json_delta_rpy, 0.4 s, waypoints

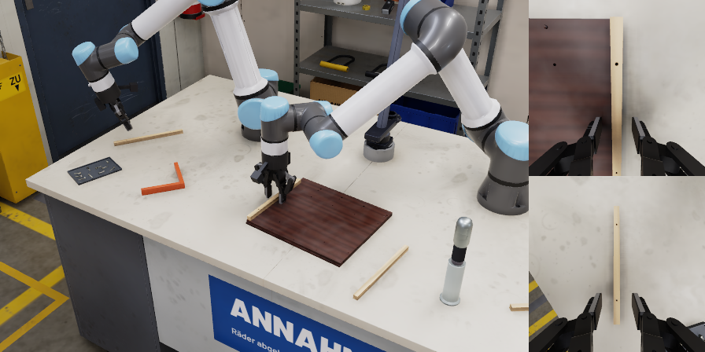R 362 -778 84, -27 21 -94, 60 80 0, 42. L 414 -147 36, -1 -1 -100, -10 -99 1, 42. Camera 1658 631 1026, -71 -46 -54, -54 84 -2

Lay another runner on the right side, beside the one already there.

{"right": {"position": {"x": -9.4, "y": 6.9, "z": -5.5}, "rotation": {"roll": -1.9, "pitch": -2.5, "yaw": 0.0}}, "left": {"position": {"x": 0.1, "y": 0.1, "z": 12.8}, "rotation": {"roll": 0.0, "pitch": 0.1, "yaw": -0.1}}}
